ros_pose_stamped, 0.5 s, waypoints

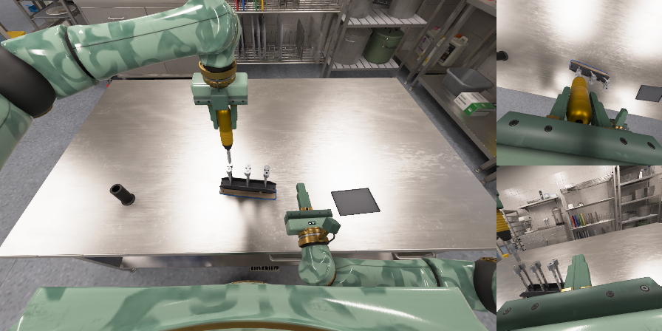R 379 -146 945, 100 5 0, 5 -100 0, 0. L 483 57 1090, 1 1 -100, 2 -100 -1, 33. Base. Head 0 55. Camera 118 0 1428, 57 0 -82, 0 -100 0
right_pose: {position: {x: 0.3790, y: -0.1463, z: 0.9454}, orientation: {x: -0.706, y: -0.019, z: -0.708, w: 0.018}}
right_gripper: {position: 0.0000}
left_pose: {position: {x: 0.4827, y: 0.0573, z: 1.0897}, orientation: {x: -1.000, y: -0.010, z: -0.004, w: 0.003}}
left_gripper: {position: 0.0334}
base: {forward: 0.0000, left: 0.0000, turn_left: 0.000}
head: {pan: 0.000, tilt: 0.958}

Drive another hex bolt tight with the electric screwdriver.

right_pose: {position: {x: 0.3787, y: -0.1462, z: 0.9455}, orientation: {x: -0.705, y: -0.019, z: -0.708, w: 0.018}}
left_pose: {position: {x: 0.4829, y: 0.0597, z: 1.0876}, orientation: {x: -0.999, y: -0.039, z: -0.003, w: -0.001}}
left_gripper: {position: 0.0239}
